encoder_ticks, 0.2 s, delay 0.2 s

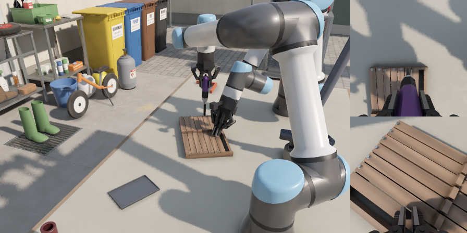R joints 35 12 142 178 80 -23, 323 -17 813, 22 38 -90, 87 -50 0, 9. L joints 47 28 77 106 89 163, 428 -173 956, 0 -3 -100, -90 -44 2, 28. Camera 72 1046 1454, 34 -82 -47, -93 -38 -2
2448,2180,3667,4075,2953,1791,9,2579,2371,2923,3256,3059,3902,28

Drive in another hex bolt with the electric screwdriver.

2450,2196,3668,4087,2954,1792,10,2579,2372,2924,3258,3060,3902,18
